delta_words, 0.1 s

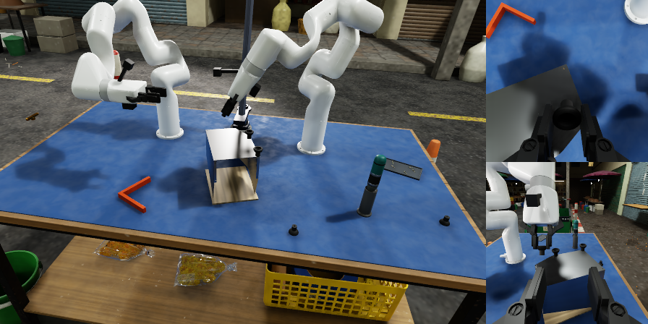R -270 381 1008, 99 0 -16, -16 0 -99, 46. L -32 428 1046, -48 88 7, 15 0 99, 29. Camera 705, 2 53 85, 100 -4 0

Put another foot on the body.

R right 0 L right 6 down 8 away 9 tipnear 1 tipright 9 close 28
